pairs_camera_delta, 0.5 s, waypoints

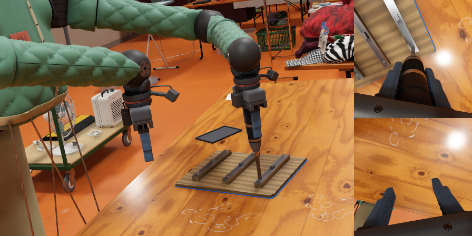R -72 82 1285, 15 95 28, 13 26 -96, 60. L 204 35 1407, 16 94 29, 29 23 -93, 35. Camera 635, -15 -95 -29

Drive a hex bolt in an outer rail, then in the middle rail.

R: position x=+0 y=+0 z=+0 | L: position x=+2 y=+6 z=+2 rotation rx=+0.5 ry=-0.3 rz=+0.5 grip=-10
